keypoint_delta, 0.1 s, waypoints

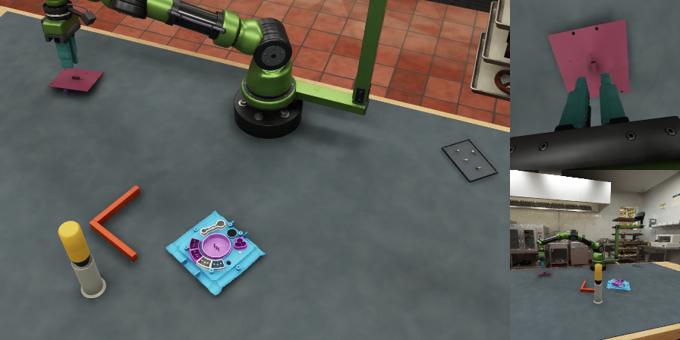R -475 930 1177, 0 98 -18, -21 -18 -96, 17. Camera 993, 0 76 65, 100 0 0

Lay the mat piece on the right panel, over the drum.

R506526494500500500500500500
